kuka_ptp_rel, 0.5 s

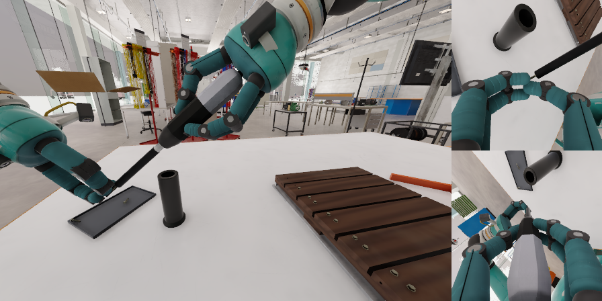R joints 106 67 -84 124 -70 30 11, 405 24 229, 2 76 -65, -53 -54 -65, 18, tips 0 -18 144, 12 16 146, -12 20 146. L joints 73 85 -68 122 -66 43 -86, 397 150 119, 0 -64 -76, -59 -62 52, 0, tips 0 4 129, 12 -4 130, -12 -3 130. Torso joints 438. Base. Head -4 20. Camera 197 -7 256, 94 -7 -34, -8 -100 0

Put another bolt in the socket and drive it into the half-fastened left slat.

R: PTP_REL {A1 3.37, A2 -0.17, A3 -3.76, A4 -0.37, A5 2.50, A6 -0.98, A7 19.91}
R: GRIP(3.9)
L: PTP_REL {A1 1.66, A2 0.29, A3 -2.03, A4 0.05, A5 0.65, A6 -0.73, A7 -0.47}
